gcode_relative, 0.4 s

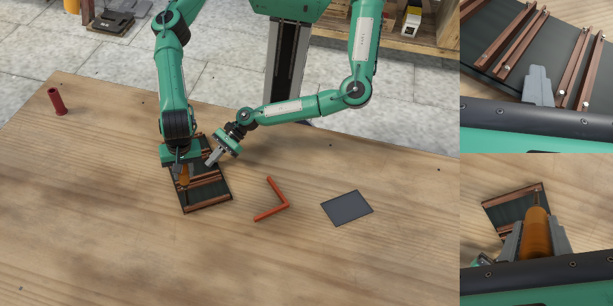R 800 -138 199, 1 0 -100, 50 -86 0, 33. L 616 -129 30, 72 -46 -51, -54 -84 0, 0. Base. Camera 1411 192 1122, -61 -19 -77, -30 95 0

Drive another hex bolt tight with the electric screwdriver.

T1 G91 G1 X-46.3 Y-32.7 Z9.5 A0.0 B0.0 C0.0 S23.0
T2 G91 G1 X-0.5 Y-0.5 Z0.3 A0.0 B0.0 C0.0 S3.1
